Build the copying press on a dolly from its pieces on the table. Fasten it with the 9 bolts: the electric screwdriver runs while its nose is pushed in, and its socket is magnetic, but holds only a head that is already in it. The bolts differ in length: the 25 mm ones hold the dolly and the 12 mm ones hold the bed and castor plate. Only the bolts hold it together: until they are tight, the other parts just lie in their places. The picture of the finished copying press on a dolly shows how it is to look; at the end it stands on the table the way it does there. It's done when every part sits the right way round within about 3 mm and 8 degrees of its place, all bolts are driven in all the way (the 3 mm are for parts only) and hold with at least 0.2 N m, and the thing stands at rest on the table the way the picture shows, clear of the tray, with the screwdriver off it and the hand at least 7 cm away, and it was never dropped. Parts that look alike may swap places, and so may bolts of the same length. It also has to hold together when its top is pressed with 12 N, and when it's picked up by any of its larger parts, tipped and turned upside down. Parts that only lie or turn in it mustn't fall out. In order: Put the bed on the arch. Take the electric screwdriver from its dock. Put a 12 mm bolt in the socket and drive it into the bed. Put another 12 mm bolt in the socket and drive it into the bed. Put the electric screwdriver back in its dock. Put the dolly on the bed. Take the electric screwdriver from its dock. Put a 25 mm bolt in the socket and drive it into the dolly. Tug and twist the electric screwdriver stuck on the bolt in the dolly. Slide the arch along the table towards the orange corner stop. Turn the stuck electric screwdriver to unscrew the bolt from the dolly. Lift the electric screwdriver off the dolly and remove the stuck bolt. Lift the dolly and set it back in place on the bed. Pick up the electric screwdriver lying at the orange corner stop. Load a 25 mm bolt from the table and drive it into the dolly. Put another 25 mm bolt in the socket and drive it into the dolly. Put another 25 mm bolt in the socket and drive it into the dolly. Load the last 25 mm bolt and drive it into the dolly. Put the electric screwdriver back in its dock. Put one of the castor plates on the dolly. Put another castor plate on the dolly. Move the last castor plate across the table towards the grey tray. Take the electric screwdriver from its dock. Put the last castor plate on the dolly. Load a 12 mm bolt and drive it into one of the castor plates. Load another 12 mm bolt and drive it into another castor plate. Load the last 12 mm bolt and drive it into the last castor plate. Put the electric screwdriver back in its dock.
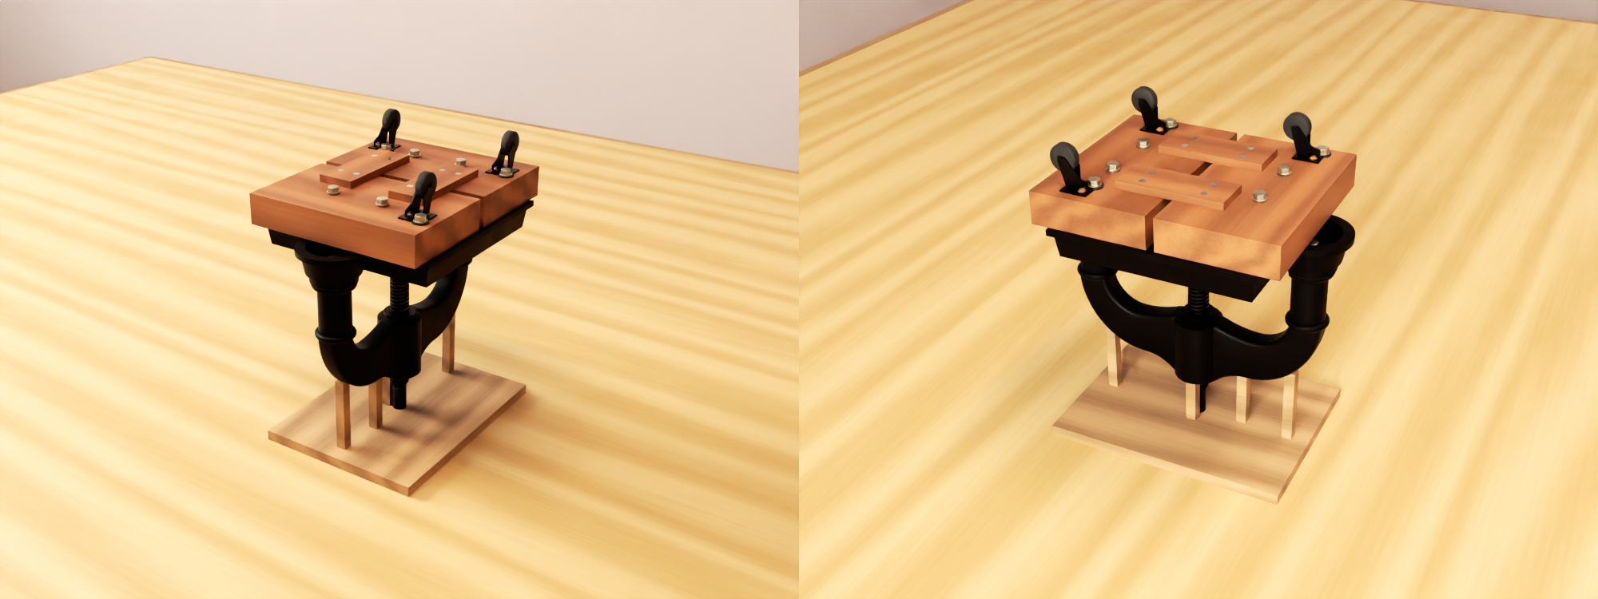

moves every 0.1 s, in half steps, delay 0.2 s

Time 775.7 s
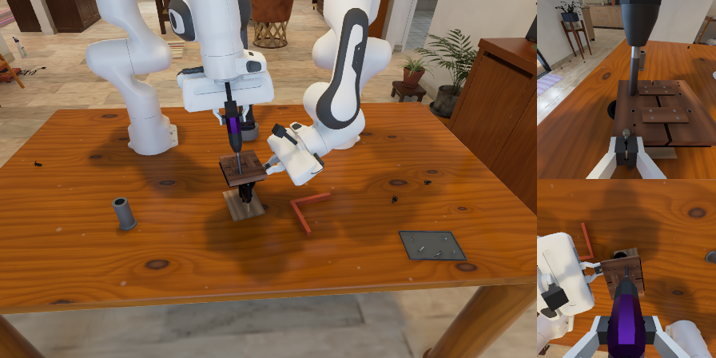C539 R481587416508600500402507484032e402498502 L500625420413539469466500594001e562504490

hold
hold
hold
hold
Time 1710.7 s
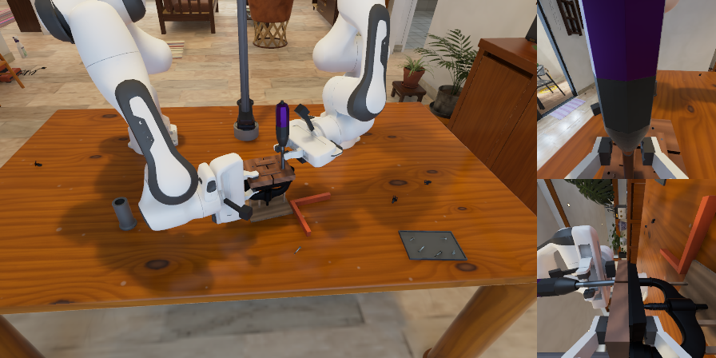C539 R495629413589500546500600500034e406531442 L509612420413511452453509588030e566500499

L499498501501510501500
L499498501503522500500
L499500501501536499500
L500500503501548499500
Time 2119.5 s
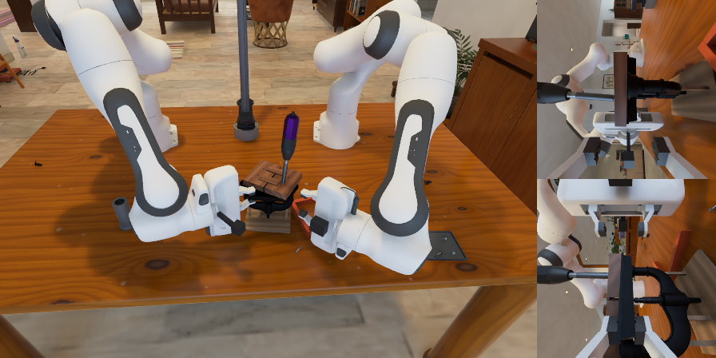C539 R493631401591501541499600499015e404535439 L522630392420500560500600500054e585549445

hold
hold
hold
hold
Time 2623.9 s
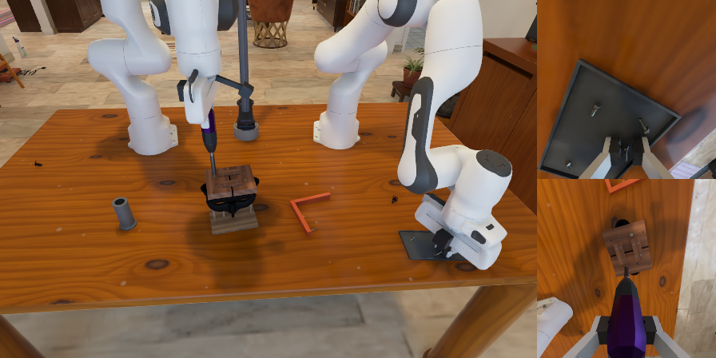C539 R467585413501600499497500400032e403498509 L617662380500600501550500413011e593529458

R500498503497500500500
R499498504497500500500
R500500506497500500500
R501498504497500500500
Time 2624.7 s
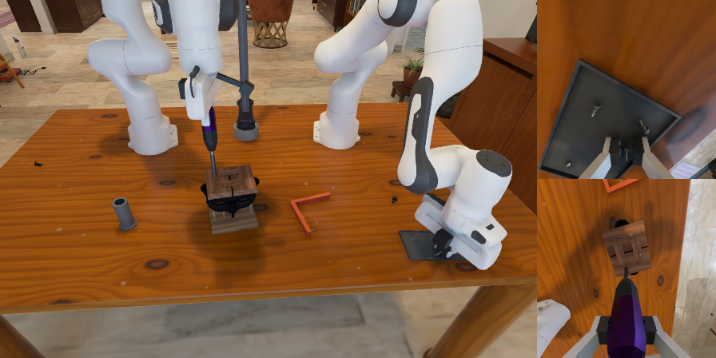C539 R467585414501600495497495400032e403499513 L617662380500600501550500413011e593529458

R500500500
R500502500
R500502500
R500502500
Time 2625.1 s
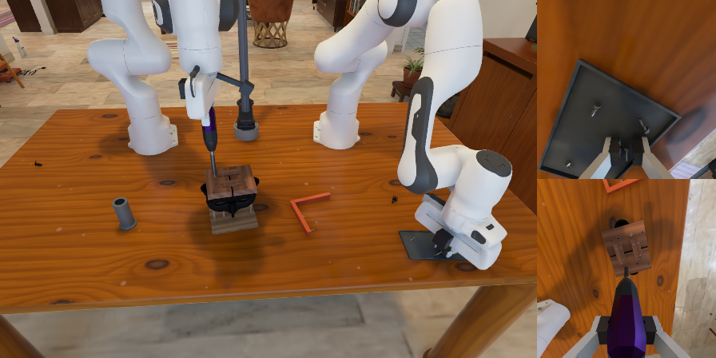C539 R467585414501600495497495400032e403499513 L617662380500600501550500413011e593529458

hold
R500500500
hold
hold
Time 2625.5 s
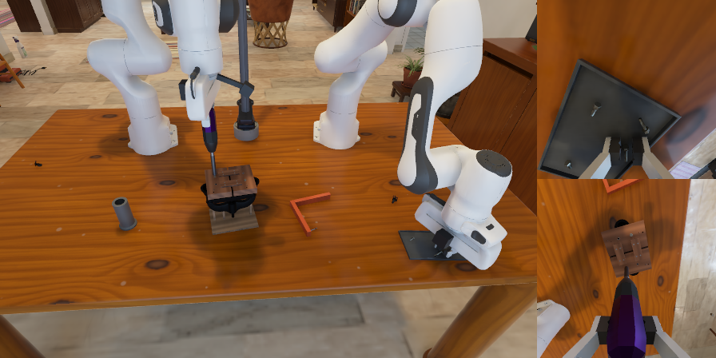C539 R467585414501600495497495400032e403498512 L617662380500600501550500413011e593529458

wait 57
R500502500
hold
R501502499
hold
R501502499
hold
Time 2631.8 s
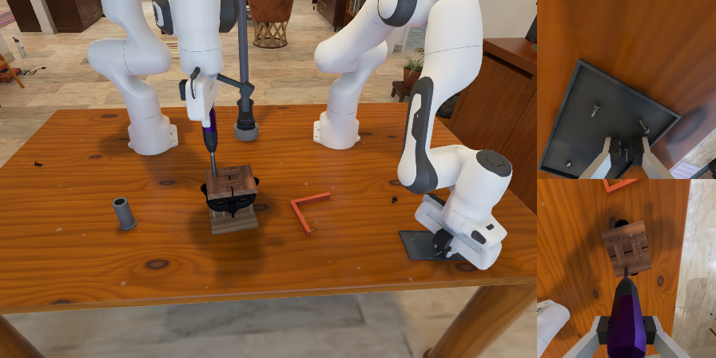C539 R467585414501600495497495400032e403498512 L617662380500600501550500413011e593529458

R501502501
hold
R500502503
hold
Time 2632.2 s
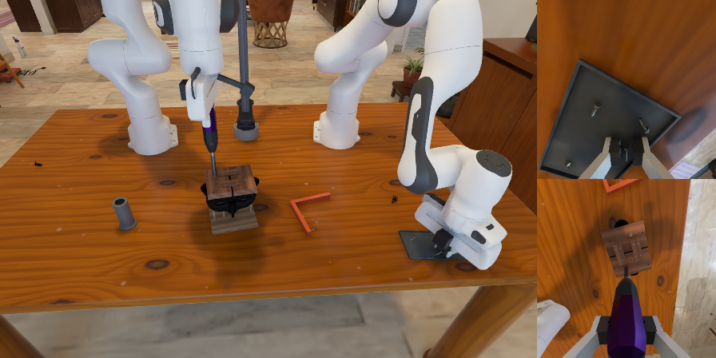C539 R467585414501600495496495400032e403498512 L617662380500600501550500413011e593529458

hold
R499502499
hold
hold
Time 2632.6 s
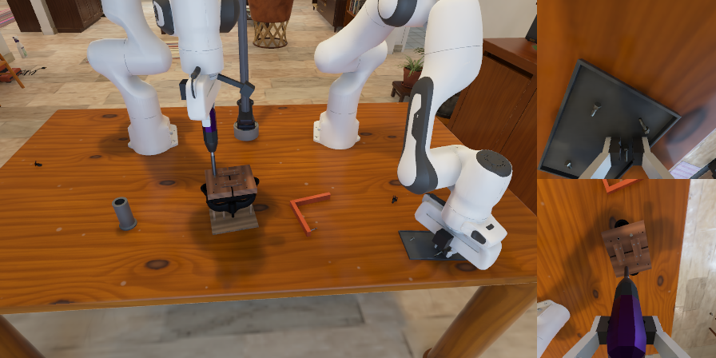C539 R467585414501600495497495400032e403499513 L617662380500600501550500413011e593529458

hold
hold
hold
hold
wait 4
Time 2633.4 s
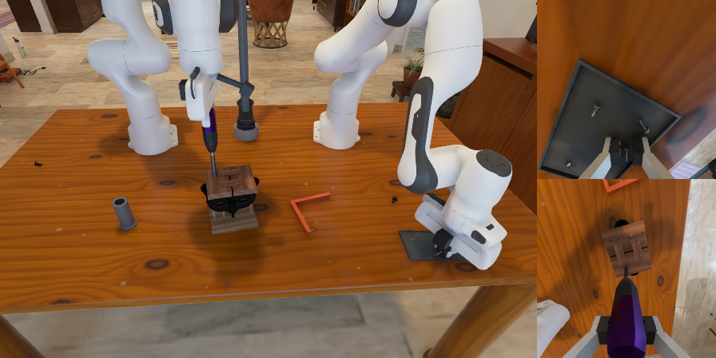C539 R467585414501600495497495400032e403498512 L617662380500600501550500413011e593529458

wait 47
R500500500
R500498500
R500496500
R500492500
R500488500
R500484500
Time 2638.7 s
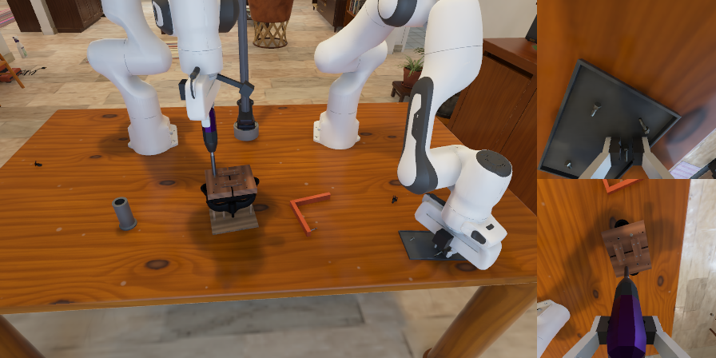C539 R467585414501600495497495400032e403498513 L617662380500600501550500413011e593529458

R501482499
R501480499
R500478500
R494472500
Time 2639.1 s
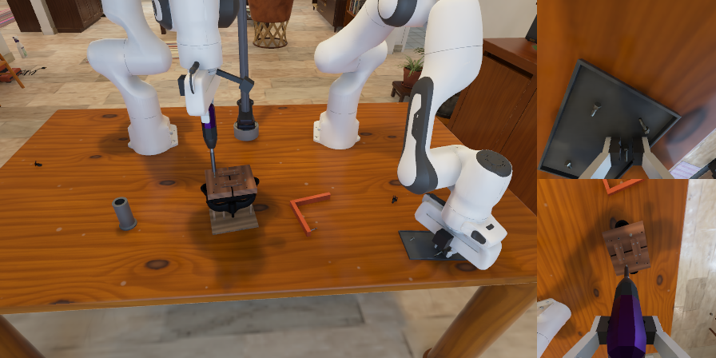C539 R467582414501600495497495400032e403499513 L617662380500600501550500413011e593529458

R489466497
R475464494
R460466492
R441472489
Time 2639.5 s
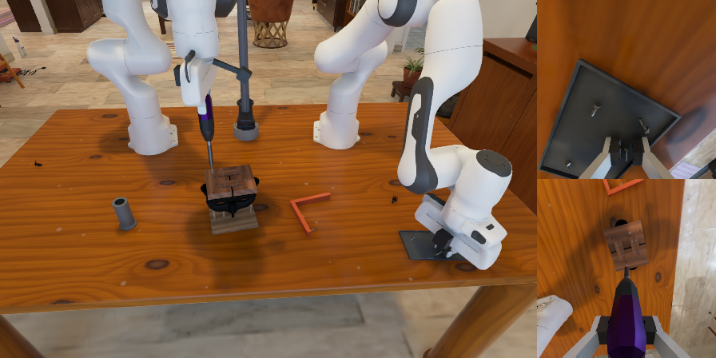C539 R464575414501600495497495400032e402499517 L617662380500600501550500413011e593529458

R425478485
R416486482
R415496484
R411504485
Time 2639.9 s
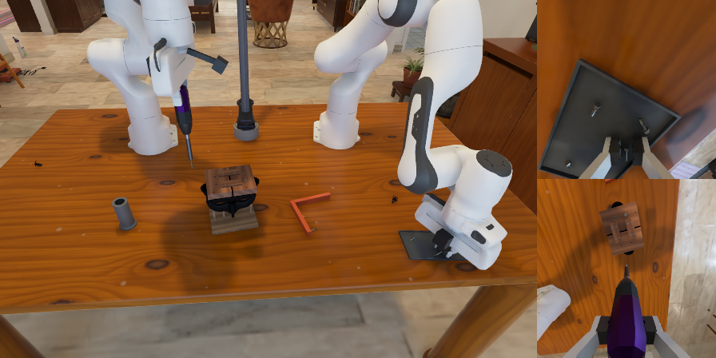C539 R449571411501600495497495400032e400499522 L617662380500600501550500413011e593529458

R409506484e500502514
R408508482
R408508485
R411510485
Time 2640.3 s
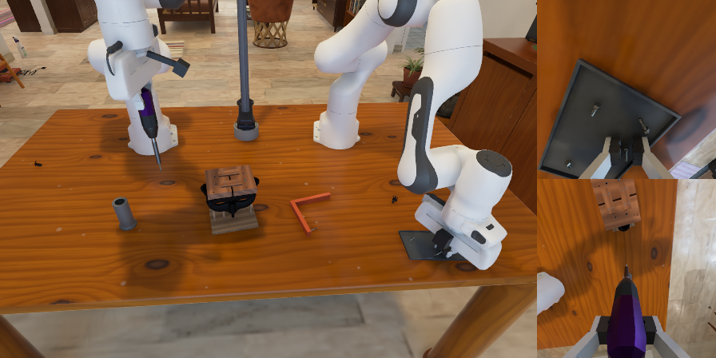C539 R432572408501600495497495400032e399500524 L617662380500600501550500413011e593529458

R415512484
R426510486
R439508488
R459506490
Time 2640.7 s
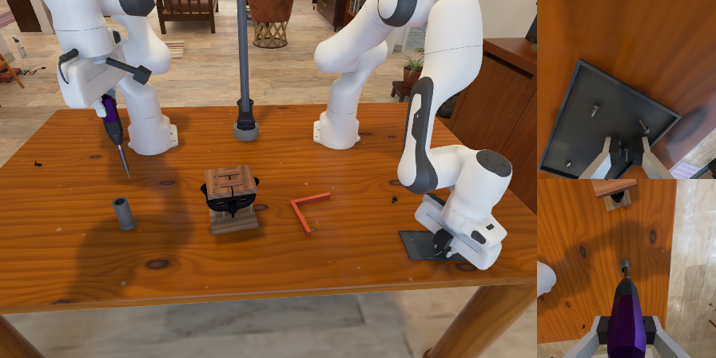C539 R411575404501600495497495400032e398499524 L617662380500600501550500413011e593529458

R473504493
R486500497
hold
hold
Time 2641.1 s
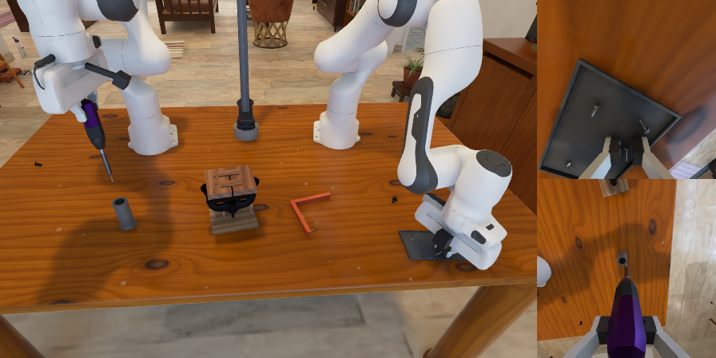C539 R405576403501600495496495400032e397499523 L617662380500600501550500413011e593529458

hold
R500498500
hold
hold
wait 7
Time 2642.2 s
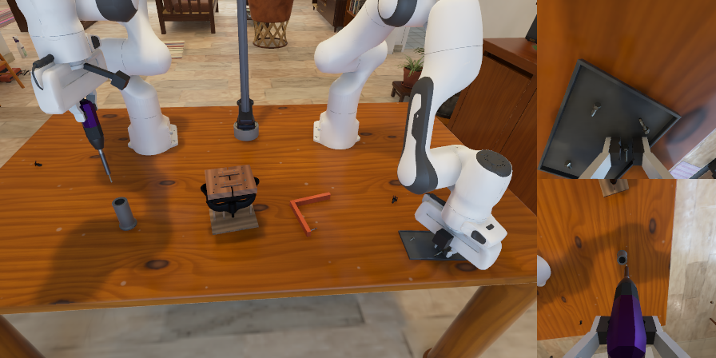C539 R405576403501600495497495400032e397499523 L617662380500600501550500413011e593529458

hold
hold
hold
hold
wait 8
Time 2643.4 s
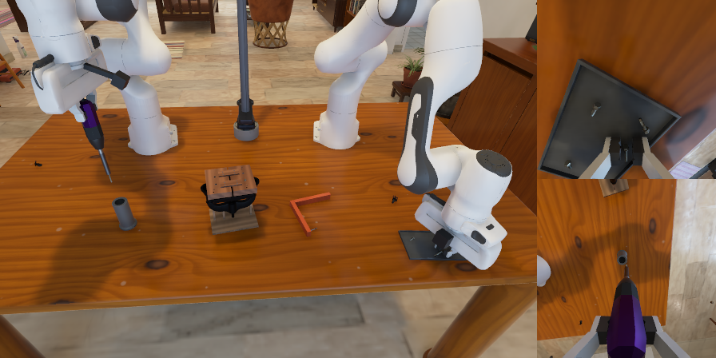C539 R405576403501600495497495400032e397499523 L617662380500600501550500413011e593529458

hold
hold
hold
hold
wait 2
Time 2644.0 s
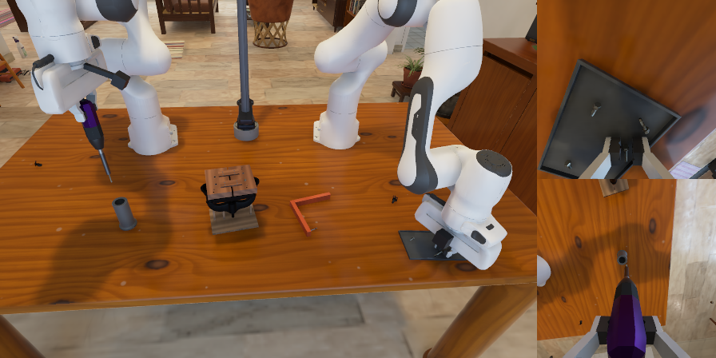C539 R405576403501600495497495400032e397499523 L617662380500600501550500413011e593529458

hold
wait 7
L500496500
L500490500
L499484499500504500500
